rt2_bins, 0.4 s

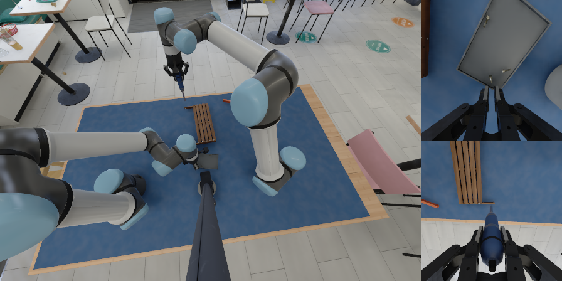R 585 84 279, 0 0 -100, -5 100 0, 30. L 149 59 44, 0 0 -100, -94 -34 0, 9. Camera -99 -8 843, 43 -6 -90, -13 -99 0

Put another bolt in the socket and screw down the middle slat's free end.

0 128 128 128 128 128 128 255 129 125 127 153 137 127 226
